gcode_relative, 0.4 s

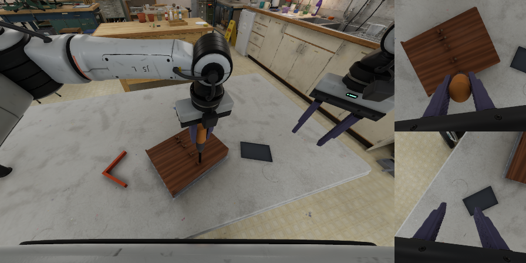R 400 -341 267, 0 0 -100, 71 71 0, 60. L 414 -8 237, 16 6 -99, 35 -94 0, 37. Base. Head 0 50. Camera 147 0 582, 64 0 -77, 0 -100 0

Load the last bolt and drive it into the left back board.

T2 G91 G1 X1.1 Y2.7 Z-0.6 A0.0 B0.0 C0.0 S26.7
